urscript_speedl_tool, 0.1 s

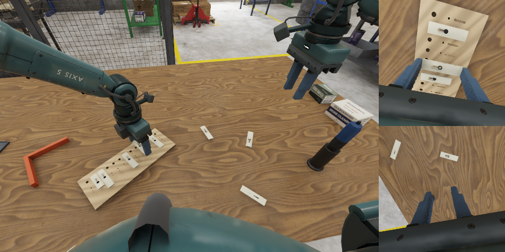R 268 242 362, 0 100 0, -14 0 99, 34. L -161 431 331, 1 100 0, 74 0 -68, 72. Base. Camera 485, 0 72 69, 100 0 0

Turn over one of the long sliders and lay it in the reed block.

speedl(in_tool([0.000, 0.000, 0.000, 0.00, 0.00, 0.00]), a=5) # right
rq_move(176) # right
speedl(in_tool([-0.008, -0.010, 0.033, 0.00, 0.00, 0.00]), a=5) # left
rq_move(98) # left
set_base([0.000, 0.000, 0.00])
